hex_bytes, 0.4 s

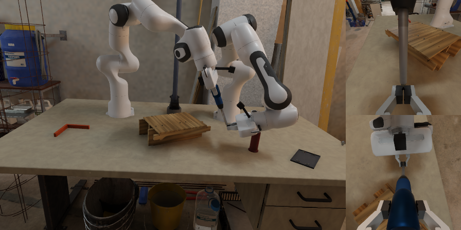R 199 221 968, 41 91 -7, -24 4 -97, 37. L 280 385 955, -94 31 17, 17 0 98, 2. Camera 515, 2 33 94, 100 -5 0

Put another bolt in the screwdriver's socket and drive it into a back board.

82E80180C800800800A9F8037FA8028027D3803FFF
